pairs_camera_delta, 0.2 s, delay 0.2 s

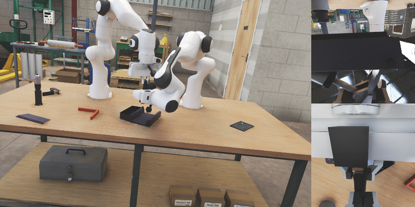R -61 -127 1321, -7 94 33, -87 10 -48, 3. L -58 -73 1341, -49 -31 81, -86 1 -51, 27. Camera 527, 10 -95 -30

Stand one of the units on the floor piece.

R: position x=+0 y=+0 z=+0 rotation rx=+0.0 ry=-0.1 rz=-0.1 grip=-3 | L: position x=+0 y=+0 z=+0 grip=+15
